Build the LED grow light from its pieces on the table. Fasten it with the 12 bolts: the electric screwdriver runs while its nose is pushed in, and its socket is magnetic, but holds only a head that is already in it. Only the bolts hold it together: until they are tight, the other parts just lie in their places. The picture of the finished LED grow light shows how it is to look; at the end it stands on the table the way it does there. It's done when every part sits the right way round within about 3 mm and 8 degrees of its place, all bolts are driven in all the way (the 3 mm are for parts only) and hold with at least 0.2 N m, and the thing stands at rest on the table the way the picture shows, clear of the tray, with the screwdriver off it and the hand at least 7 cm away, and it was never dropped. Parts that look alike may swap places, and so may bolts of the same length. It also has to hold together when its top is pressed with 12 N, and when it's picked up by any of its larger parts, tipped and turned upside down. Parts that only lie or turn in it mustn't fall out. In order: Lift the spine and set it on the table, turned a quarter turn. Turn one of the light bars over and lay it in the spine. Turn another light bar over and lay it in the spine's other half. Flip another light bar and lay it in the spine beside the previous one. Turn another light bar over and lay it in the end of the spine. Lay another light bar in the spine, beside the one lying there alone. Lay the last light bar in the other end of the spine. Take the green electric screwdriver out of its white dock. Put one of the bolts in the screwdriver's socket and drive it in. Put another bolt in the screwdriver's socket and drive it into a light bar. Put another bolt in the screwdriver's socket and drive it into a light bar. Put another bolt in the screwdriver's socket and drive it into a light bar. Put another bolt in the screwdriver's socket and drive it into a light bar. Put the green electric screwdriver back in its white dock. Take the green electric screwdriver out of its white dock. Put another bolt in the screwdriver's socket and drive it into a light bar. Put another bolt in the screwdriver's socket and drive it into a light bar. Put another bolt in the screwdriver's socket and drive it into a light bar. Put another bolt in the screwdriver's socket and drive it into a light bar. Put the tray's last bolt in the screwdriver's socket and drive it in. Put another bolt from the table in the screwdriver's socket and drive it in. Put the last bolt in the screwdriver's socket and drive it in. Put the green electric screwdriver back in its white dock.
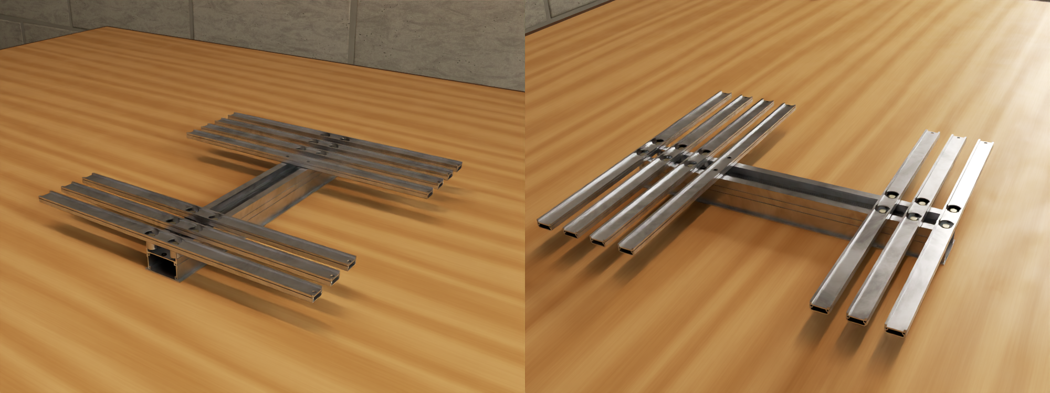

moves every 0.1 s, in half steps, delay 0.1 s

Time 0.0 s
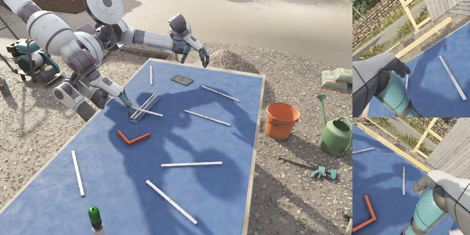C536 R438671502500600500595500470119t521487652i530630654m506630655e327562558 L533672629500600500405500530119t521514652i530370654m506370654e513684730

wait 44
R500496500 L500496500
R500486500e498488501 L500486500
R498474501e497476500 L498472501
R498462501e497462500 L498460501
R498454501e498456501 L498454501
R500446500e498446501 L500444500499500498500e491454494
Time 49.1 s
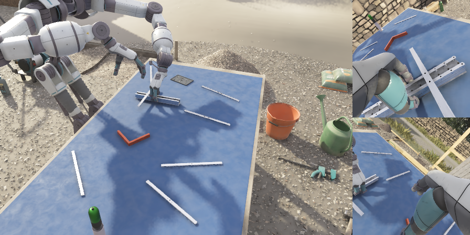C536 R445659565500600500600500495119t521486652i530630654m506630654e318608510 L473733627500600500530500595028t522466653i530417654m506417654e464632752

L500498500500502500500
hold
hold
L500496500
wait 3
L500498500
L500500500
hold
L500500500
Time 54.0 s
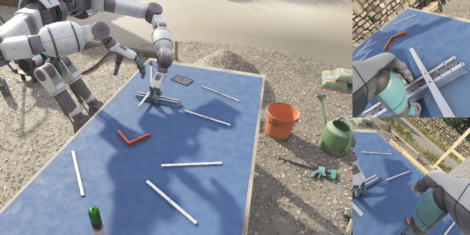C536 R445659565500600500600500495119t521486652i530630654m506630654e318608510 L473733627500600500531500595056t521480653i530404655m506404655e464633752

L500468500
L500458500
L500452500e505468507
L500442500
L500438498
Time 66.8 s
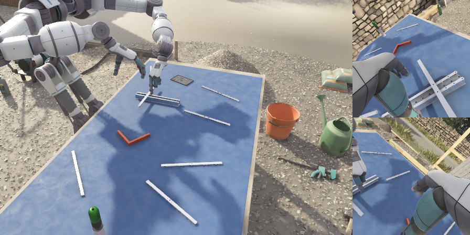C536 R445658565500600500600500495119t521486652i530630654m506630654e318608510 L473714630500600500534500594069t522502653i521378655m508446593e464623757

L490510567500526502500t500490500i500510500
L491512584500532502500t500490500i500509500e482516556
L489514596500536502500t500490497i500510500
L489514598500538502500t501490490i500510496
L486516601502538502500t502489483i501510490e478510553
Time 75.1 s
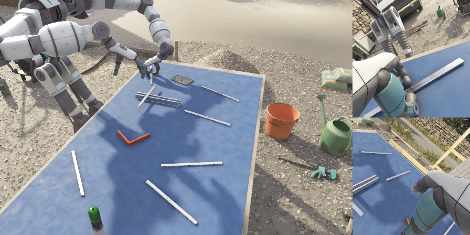C536 R445658565500600500600500495119t521486652i530630654m506630654e318608510 L458740718497600499600503509011t524464633i526419635m509446592e443631801

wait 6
L500498500t500501500
Lt500498500i500501501
L500498500t500494500i500504501
Lt500495500i500505500
Li501506500
Lt500499500i501505500
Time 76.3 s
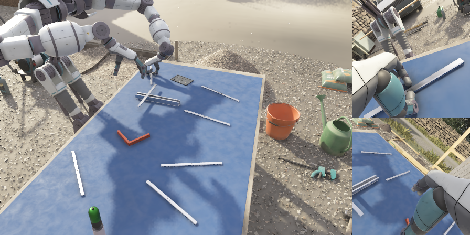C536 R445658565500600500600500495119t521486652i530630654m506630654e318608510 L458739718497600499600503509003t524459633i527425636m509446592e443631801

Lt500498500i501505500
Lt500497500i501505500
Lt500502500i500505500
Lt500500499i500501499
Lt500497498i500502498m500500498
Lt500495498m500501496
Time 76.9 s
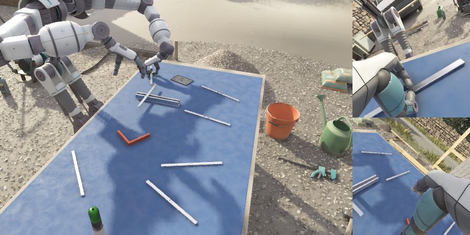C536 R445659565500600500600500495119t521486652i530630654m506630654e318608510 L458739718497600499600503509001t524459633i527429635m509446591e443631801

Lt501494498i501504498
L500500500m500500496
Li501505498m500500496
Lm500500496
Lm500500496
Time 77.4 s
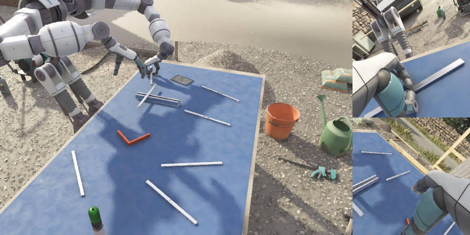C536 R445659565500600500600500495119t521486652i530630654m506630654e318608510 L458739718497600499600503509001t524459633i527429636m509446585e443631801

Lm500500496
Lm500500496
Lm500499497
Lm500499498
Lm500498498
hold
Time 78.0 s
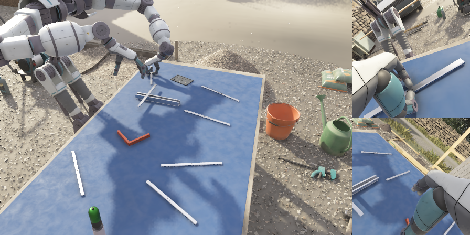C536 R445659565500600500600500495119t521486652i530630654m506630654e318608510 L458739718497600499600503509002t524459633i527429636m509444579e443630801

hold
hold
hold
hold
Ri501500500m501500500
Ri503500500m502500500
Ri503500500m503500500
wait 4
Ri501500500
hold
hold
hold
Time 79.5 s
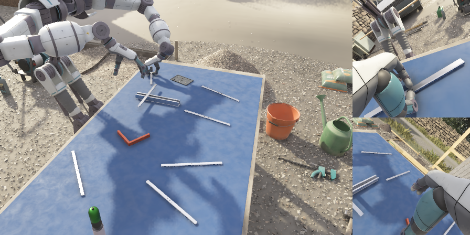C536 R445659565500600500600500495119t521487652i534628654m509630654e318608510 L458739718497600499600503509002t524459633i527429636m509444578e443630801

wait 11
Rt500501500i500496501m500499500
R504502503502502502500t500504501i500493501m500495500 L500498500
R508504503508506503500t500507501i500490501m500492500
R517506509515512509500t500509501i500490500m500490500 L502494500
R527510511520520514500t500510501i500490500m500490500 L502488500
R538516517529528519500t500510500i500491500m500490500 L500476500
R545520520537534523500t500511500i500490500m500490500 L500468500
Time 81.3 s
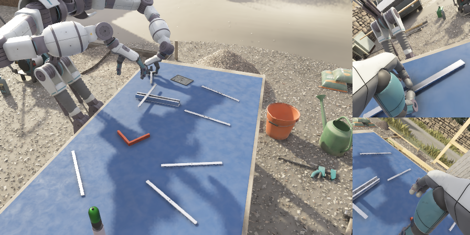C536 R448660568493599511599508485096t522499654i534613655m509617654e326608510 L458738719497600499600503509002t524459634i527429636m509444578e442630802

R551522523540536525500t500510500i500490500m500489500 L500454500
R550524525542538528500t500510500i500490500m500489500 L500444498
R550526525542540528500t500510500i500490500m500489500 L503434496502498500500e496470511
R548528525542540526500t500509500i500489500m500489500 L503428492502494500500
R548528525542540526500t500509500i500489500m500489500 L506420487500484502500
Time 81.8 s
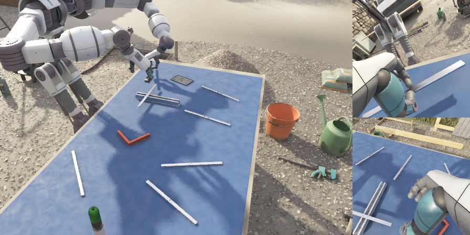C536 R462666577481582554582543462059t522516654i534595655m509598655e342612513 L458722718497600500599503511002t524459634i527429636m509444578e441623805

R546530524542540526500t500509500i500494500m500490500e547520512 L507418481500474502500e490470521
R546528526542540528500t500510500i500494500m500495500 L513412472500460500500
R544526526542540526500t500509500m500495500 L517408462500450500500
R544528528542540526500t500504499i500494499m500496499 L520404457500444500500
R544530528542540526500t501515496i499491497m500489497 L520404455500440502500e484466522
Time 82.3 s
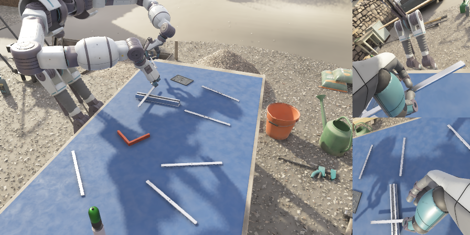C536 R474672585490552585553575461036t522529653i534584655m509586654e353619516 L462700710498600500589502545002t524459634i527429636m509444578e437616811

R543530530542540528500t502521494i499489497m500488496 L521410453500438500500
R543530530542540526500t501515496i499494498m500492498 L521418453500438500500
R543530532542540526500t499490503i501508502m500507503e522534514 L521432451498438500500
R541530532542538526500 L521450453498436500500
R538526529538536525500 L523470451498436500500
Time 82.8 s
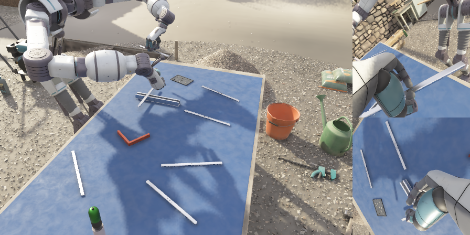C536 R486678593513517598522596480027t522535652i534583654m509583654e360628520 L467681698498600500553501585002t524459633i527429636m509444578e434609815

R530524526533532522500 L523486451498436500500e495486505
R523516518526524515500 L525496450500436498500
R516512513519516509500 L523498449500436498500
R509504508509510506500 L522498447498436498500
L521500449499436496500
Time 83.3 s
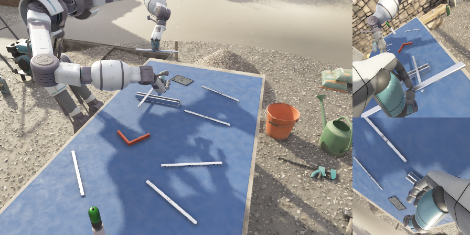C536 R492681598530500596507600498033t522531653i534585654m509585655e362635522 L472679687498600501506500600002t524459633i527429636m509444578e435606814

R500500500 L523500451499436496500
R500502500500500500500 L521502453498438498500e521504475
L521502451500440502500
L525502452501440508500
L527502452499444516500
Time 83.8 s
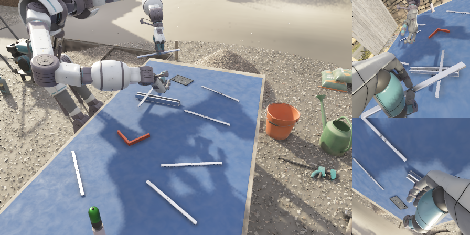C536 R492681598531500595506600498033t522531653i534585654m509585655e362634522 L478678674495600500449498586002t524459633i527429636m509444578e441606807

L528504454497448526500
L528502458494452533500
L527504460493456541500
L527504460492458545500
L527504460492458545500
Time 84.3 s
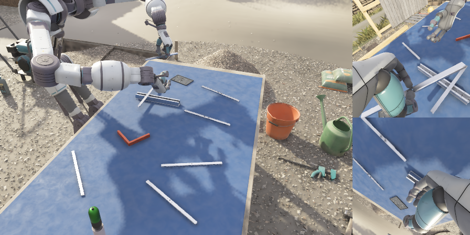C536 R492681598531500595506600498033t522531653i534585654m509585655e362634522 L484679662466593488422479559002t524459633i527429636m509444578e450609795

L527504462490458545500
L525504464490458545500
L525504464490458545500e518514469
L525504464490458545500
L523506463490458545500
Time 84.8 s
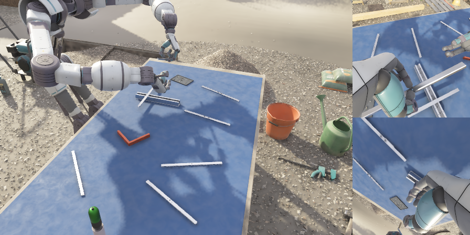C536 R492681598531500595506600498033t522531653i534585654m509585655e362635522 L489679652441572464419450532002t524459633i527429636m509444578e455613787

L521506463490458547500
L521506463490458547500
L520508465490458547500e508524477
L520508465490458545500
L519508463490458547500
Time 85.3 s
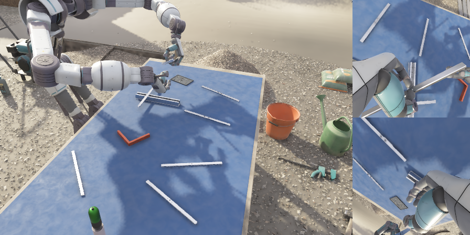C536 R492681598531500595506600498033t522531653i534585654m509585655e362634522 L494679642435544438436424512002t524459633i527429636m509444578e457620780

L515508462492456547500
L515508464492456547500
L513504464490458545500
L513508464490460545500e500522488
L512506468491464539500
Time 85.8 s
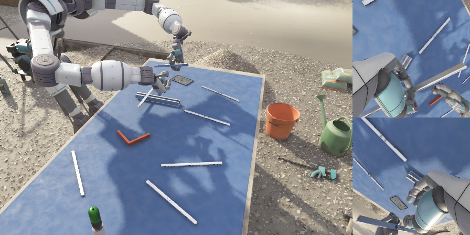C536 R492681598531500595506600498033t522531653i534585654m509585655e362634522 L498680631454512412474404501002t524459633i527429636m509444578e458627777

L509506473492470533500
L507504481496478524500
L504500489497486516500
L503500494499492508500
hold
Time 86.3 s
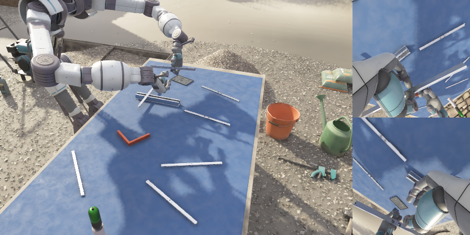C536 R492681598531500595507600498033t522531653i534585654m509585655e362634522 L501680626468501405492400502002t524459633i527429636m509444578e457630775

hold
hold
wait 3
L500500500500500502500
hold
hold
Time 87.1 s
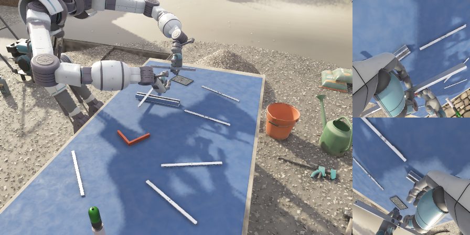C536 R492681598531500595506600498033t522531653i534585654m509585655e362634522 L501680626469500405494400502002t524459633i527429636m509444578e457630775

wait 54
R500500502
R498500510
R494500521500502498500
R489500541500504498500
R484500558500504498500
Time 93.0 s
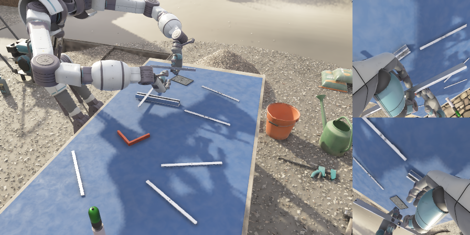C536 R492681601531500595507600498033t522531653i534585654m509585655e361635522 L501680626469500405494400502002t524459633i527429636m509444578e457630775

R483500572501506496500
R482500576501506496500e502494498
R483500572501506496500
R487498563i500499500m500499500
R493500550498504498500
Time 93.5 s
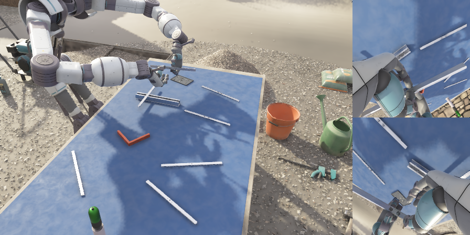C536 R487681620536498593510599498033t522531653i534585654m509585655e362634522 L501680626469500405494400502002t524459633i527429636m509444578e458630775

R501500539
R505500529t500501500
R508500524
R509500518
R507500516
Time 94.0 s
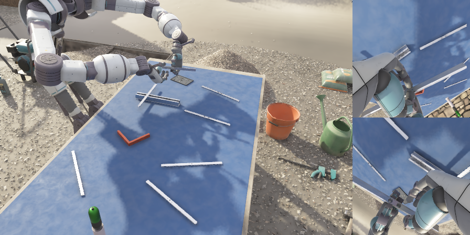C536 R489681627537499593511599497032t522532653i534584654m509584655e366634524 L501680626469500405494400502002t524459633i527429636m509444578e458630775

R504500511
R503500507
hold
hold
R500500500
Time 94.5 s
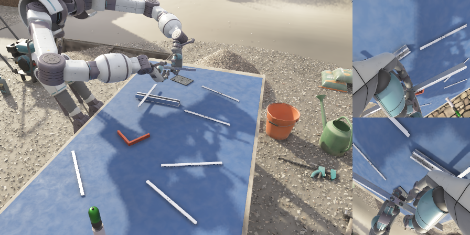C536 R489681629537499593511599497032t522532653i534584654m509584655e367634524 L501680626469500405494400502002t524459633i527429636m509444578e458630775

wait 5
Rt500503500i500497500m500496500
Rt500504500i500496500m500495500
Rt500504500i500496500m500495500
Rt500504500i500496500m500495500
Rt499504500i500496500m500495500
Rt499504500i500496500m500495500
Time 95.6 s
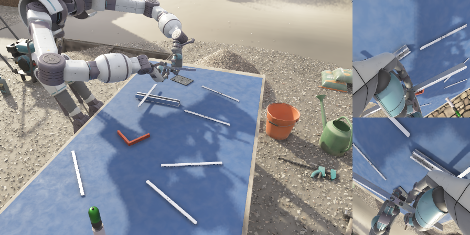C536 R489681629537499593511599497019t522538653i534578654m509576655e367634524 L501680626469500405494400502002t524459633i527429636m509444578e458630775

Rt500504500i500495500m500495500
Rt500504500i500495500m500495500
Rt500499500i500495500m500499499
Rt500501500i499500500m500498499
Rt501507498i499498499m500496498
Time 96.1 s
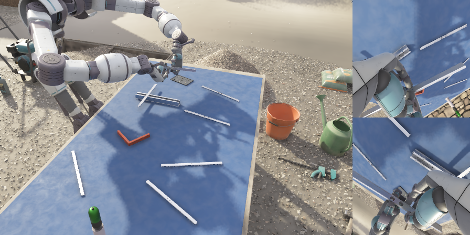C536 R489681629537499593511599497013t521539654i534573655m509572655e367634524 L501680626469500405494400502002t524459633i527429636m509444578e458630775

Rt501513496i499496498m500494498
Rt501516495i499494498m500493497
hold
Rt501514496
hold
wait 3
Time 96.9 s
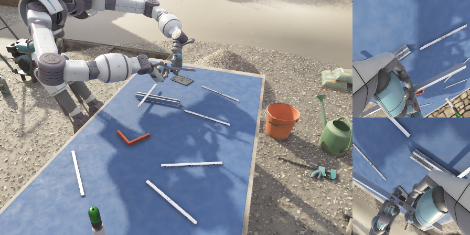C536 R489681629537499593511599497010t521542653i533572654m510572655e367634524 L501680626469500405494400502002t524459634i527429636m509444578e458630775

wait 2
Lt500498499i500502499
Lt500501500i500499500
hold
Li500499500
Lt500502500i500499500
Lt500503500i500498500
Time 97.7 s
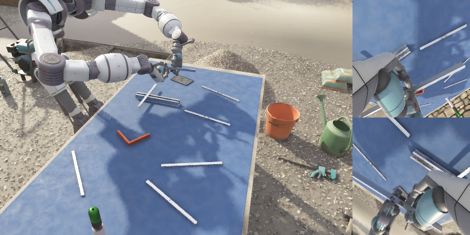C536 R489681629537499593511599497010t521542653i533573654m510572655e367634524 L501680626469500405494400502004t524460633i527428636m509444578e458630775

Lt500506500i499494500m500501502
Rt501513496m499493497 Lt500507500i499491499m500501507
Lt500504500i499493500m500500507
Lt500501500m500500507
Lt500499500m500500507
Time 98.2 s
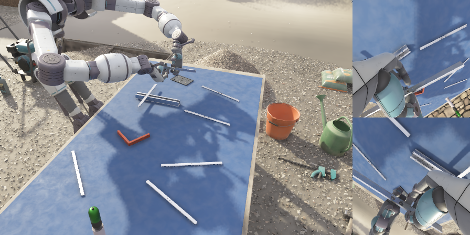C536 R489681629537499593511599497010t522542653i533573654m509572655e367634524 L501680626469500405494400502014t524466633i526419636m509445587e458630775

Lm500501506
hold
Lm500500502
Lm500500501
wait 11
Rt500513496
hold
hold
hold
hold
hold
hold
hold
hold
hold
R498500498 L500500502
R497500493 L501500506
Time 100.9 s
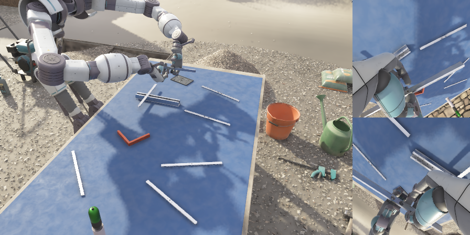C536 R489681629537499593511599497010t521542653i533573654m509572655e367634524 L501680626469500405494400502013t524466633i526419636m509446593e457630775

R495500485 L503500515
R490500476 L508500526
R488500465498498500500 L513500541
R489504461492492497500e483490491 L517498554e486494534
R493510460483486493500 L519498564501502496500
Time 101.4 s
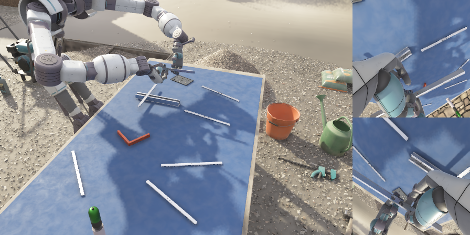C536 R487681622535501594511599495010t521542653i533573654m509572655e363634522 L503680634469500405494400502013t524466633i526419636m509446593e455630780

R498516467473480489500 L519496566504508491500
R505522474466476488500 L514496568507512485500
R513524484460470485500 L507492564508520477500
R514526490454466482500 L499490563511528470500e491468527
R516526493453464481500 L493486562515534460500
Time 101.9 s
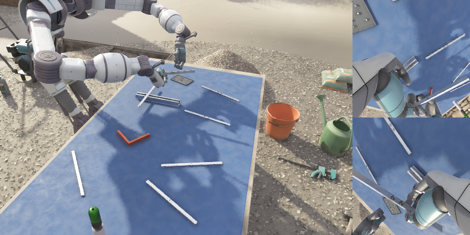C536 R487687616518522596525593474010t521542653i533573654m509572655e368629524 L505679649460509409481402499013t524466633i526419636m509446593e452626789

R514526492453466481500 L490482559518538454500
R513528494453466481500 L485482560521538453500
R513528494451466479500e542468518 L486482558521540453500
R513528496451466479500 L484482558521540453500
R511528496453466481500 L482482558520540455500
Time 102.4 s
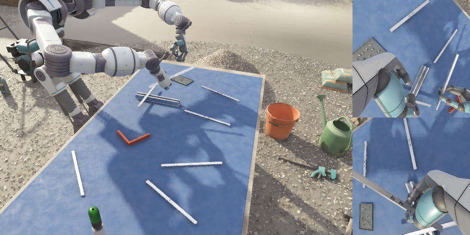C536 R490696614497559581551570451010t521542653i533573654m509572655e378622528 L502676665443542429443418497013t524466633i526419636m509446593e448616797

R511530498453466481500 L482480558518540454500
R511528498453466481500 L480482557518540454500e475466538
R510528500453466481500 L479482559519540453500
R508530499453464481500e535478522 L479482559519538453500
R508530501453464479500 L477482559521538453500
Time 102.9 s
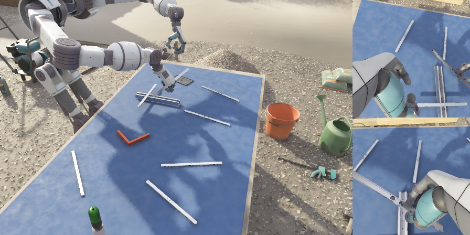C536 R492704611489587548576539448010t521542653i533573654m509572655e387618533 L497673681448574458416447510013t524466633i526419636m509446593e441609807

R508532499453466479500 L475484559520540455500
R508536501454468482500 L475486559520540455500
R506536501458470482500 L476488557518538454500
R504540501466476486500e523506518 L476488557518538454500
R502542498475482490500 L478490555518536458500
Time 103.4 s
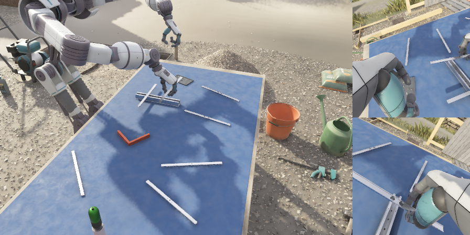C536 R495715609497600506593506465010t521542653i533573654m509572655e394617539 L492670699478597489409484537013t524466633i526419636m509446593e429606819

R502538500485488493500 L481490547515532464500
R500532500492494497500 L485492538511524472500
R500524500 L490496525507516481500
R500516500 L494498513504510489500
L499500506503504496500
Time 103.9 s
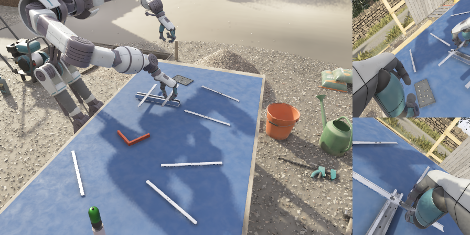C536 R495721609499600499595500470010t521542653i533573654m509572655e396621541 L490669708499600500415499553013t524466633i526419636m509446593e420607828

hold
L500500500
hold
R500500500
hold
hold
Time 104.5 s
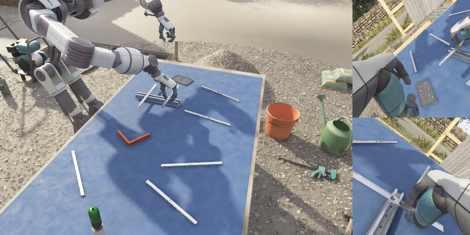C536 R495722609499600499595500470010t521542653i533573654m509572655e396621541 L490669708500600500416500554013t524466633i526419636m509446593e419607828

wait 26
R500502500
R500504500500500498500
R500510500501498496500e498502500
R500516498503498496500
R500520498503496494500
R498524500
